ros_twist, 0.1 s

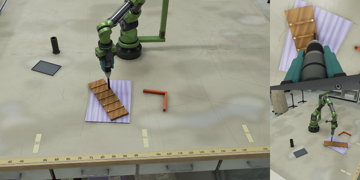R 366 -131 175, -2 2 -100, -43 90 3, 37. Camera 1506 -97 1079, -73 7 -68, 8 100 2

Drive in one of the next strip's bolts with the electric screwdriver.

twist: {linear: {x: 0.037, y: -0.053, z: 0.001}, angular: {x: 0.33, y: 0.23, z: 0.03}}
gripper: {position: 0.000}
